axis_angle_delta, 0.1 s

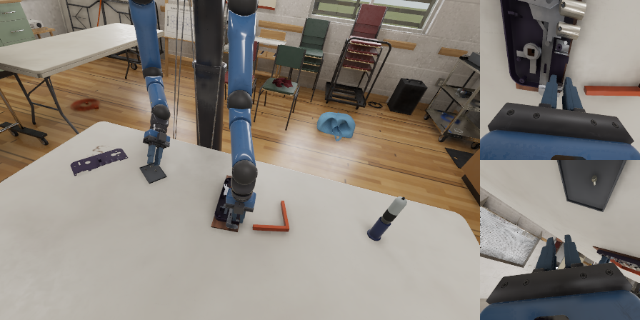R 471 10 99, 81 29 -50, -57 55 -61, 20. L 558 400 31, 0 0 -100, -13 99 0, 16. Base. Camera 1062 501 724, -75 -18 -64, -30 95 8

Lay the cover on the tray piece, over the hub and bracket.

left position: 0.0 0.0 0.2; gripper: 2.7
base: 0.0 0.0 0.0
